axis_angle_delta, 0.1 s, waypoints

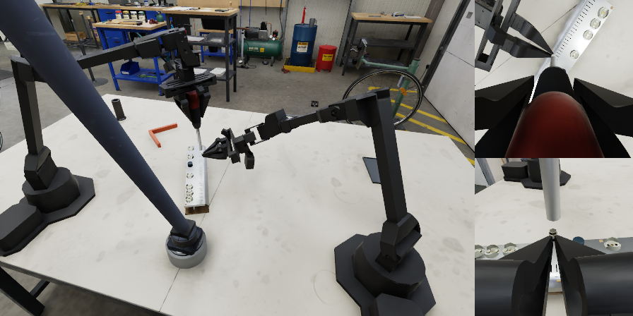R 271 45 108, -36 86 -37, 92 38 -1, 2. L 265 65 250, 0 -7 -100, -78 63 -4, 35. Camera -310 -211 571, 77 20 -60, 26 -97 1

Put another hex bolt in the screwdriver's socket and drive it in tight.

right position: 0.1 0.2 0.8; rotation: -0.91 -0.21 0.37 0.7; gripper: 0.0
left position: 0.0 0.0 0.0; rotation: -0.09 0.15 -0.98 0.8; gripper: 2.4
